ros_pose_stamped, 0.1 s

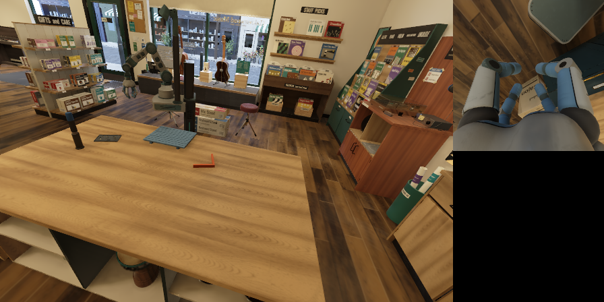R 410 -75 109, 0 -1 -100, 17 99 -1, 46, tips 0 -32 157, 32 0 157, 0 32 157, -32 0 158. Base. Camera -211 1914 695, -17 -84 -51, -99 14 10
pose: {position: {x: 0.4096, y: -0.0748, z: 0.1089}, orientation: {x: -0.083, y: -0.997, z: 0.003, w: 0.001}}
gripper: {position: 0.0455}
thumb: {thumb_x: 0.0000, thumb_y: -0.0322, thumb_z: 0.1574}
index: {index_x: 0.0321, index_y: 0.0000, index_z: 0.1572}
middle: {middle_x: 0.0000, middle_y: 0.0323, middle_z: 0.1573}
ring: {ring_x: -0.0324, ring_y: 0.0000, ring_z: 0.1577}
base: {forward: 0.0000, left: 0.0000, turn_left: 0.000}

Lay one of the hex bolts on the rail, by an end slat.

pose: {position: {x: 0.4102, y: -0.0674, z: 0.1090}, orientation: {x: -0.075, y: -0.997, z: 0.003, w: 0.000}}
gripper: {position: 0.0453}
index: {index_x: 0.0322, index_y: 0.0000, index_z: 0.1571}
middle: {middle_x: 0.0000, middle_y: 0.0321, middle_z: 0.1572}
ring: {ring_x: -0.0322, ring_y: 0.0000, ring_z: 0.1576}
base: {forward: 0.0075, left: 0.0004, turn_left: 0.114}
